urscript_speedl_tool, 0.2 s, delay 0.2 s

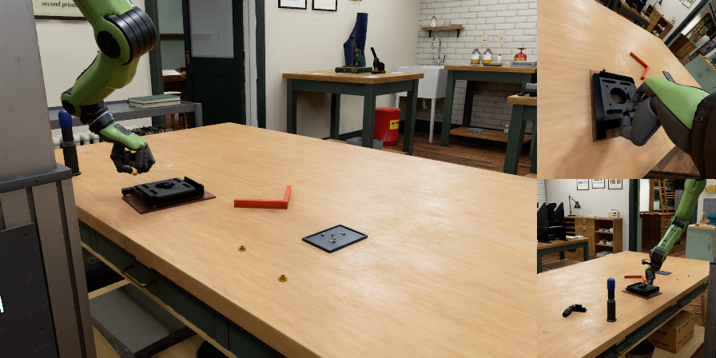R -341 318 1095, 0 100 1, 100 0 0, 2, tips 18 35 106, 18 60 108, 7 44 68, -10 41 60. Base. Camera 389, 0 29 96, 100 1 0

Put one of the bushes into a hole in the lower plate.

speedl(in_tool([0.022, 0.160, 0.023, 0.06, -0.01, -0.64]), a=5)
rq_move(255)
set_thumb([0.000, 0.000, 0.000])
set_index([0.000, 0.000, 0.000])
set_middle([0.000, 0.000, 0.000])
set_ring([0.000, 0.000, 0.000])
set_base([0.000, 0.000, 0.00])
